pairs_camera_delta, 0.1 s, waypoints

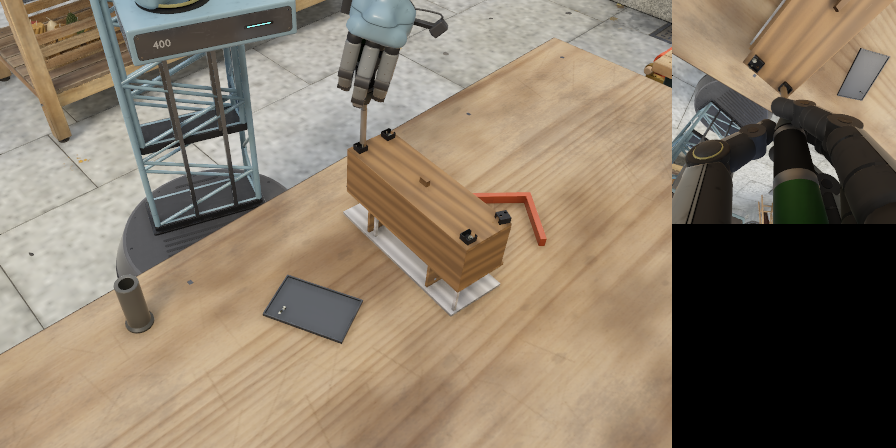R 45 -230 1068, -20 71 67, -22 64 -74, 21, tips 0 -19 176, 30 -5 174, 0 25 179, -30 -7 174. Base. Camera 1638, 0 -71 -71

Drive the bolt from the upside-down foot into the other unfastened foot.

position x=-1 y=+3 z=+1 rotation rx=-0.1 ry=+0.0 rz=+0.0 grip=-14 thumb thumb_x=+0 thumb_y=+12 thumb_z=-5 index index_x=+0 index_y=+1 index_z=+0 middle middle_x=+0 middle_y=-22 middle_z=-9 ring ring_x=+0 ring_y=+0 ring_z=+0 | base forward=+0 left=+0 turn_left=+0.0
